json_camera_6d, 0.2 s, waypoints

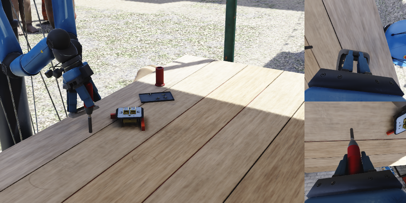R -196 -4 1408, 47 87 18, 37 -38 85, 38. L -302 27 1602, -1 100 7, -40 -7 91, 17. Base. Camera 740, -2 -92 -39
{"right": {"position": [-0.196, -0.004, 1.408], "rotation": [-0.804, 0.332, 0.493, 0.367, -0.376, 0.851], "gripper": 0.038}, "left": {"position": [-0.302, 0.027, 1.602], "rotation": [-0.917, 0.018, -0.398, -0.398, -0.072, 0.914], "gripper": 0.017}, "base": [0.000, 0.000, 0.000]}

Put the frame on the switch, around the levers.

{"right": {"position": [-0.197, -0.005, 1.408], "rotation": [-0.797, 0.330, 0.506, 0.378, -0.379, 0.844], "gripper": 0.028}, "left": {"position": [-0.291, 0.023, 1.605], "rotation": [-0.916, 0.016, -0.402, -0.402, -0.074, 0.913], "gripper": 0.000}, "base": [0.000, 0.000, 0.000]}
